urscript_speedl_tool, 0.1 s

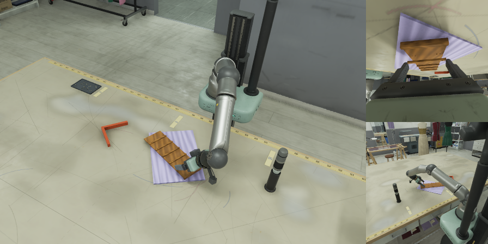R 68 979 896, -45 70 55, -77 0 -64, 96. Base. Camera 1030, 3 65 76, 100 -5 0

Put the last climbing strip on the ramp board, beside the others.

speedl(in_tool([0.000, 0.000, 0.000, 0.00, 0.00, 0.00]), a=5)
rq_move(51)
set_base([0.000, 0.000, 0.00])
